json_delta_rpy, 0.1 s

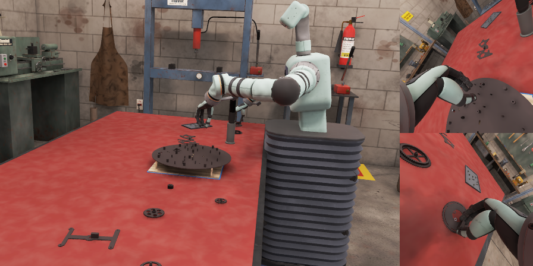R 343 -432 17, 0 0 -100, 95 30 0, 14, tips 13 25 105, 20 52 105, 5 52 105. L 441 278 150, 1 -1 -100, -77 64 -1, 15, tips 13 -26 105, 20 -53 105, 5 -53 105. Base. Camera 229 1779 501, 15 -96 -25, -99 -16 5

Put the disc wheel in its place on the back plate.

{"right": {"position": {"x": -0.1, "y": -0.1, "z": 5.1}, "grip": 0.14}, "left": {"grip": 0.19}}
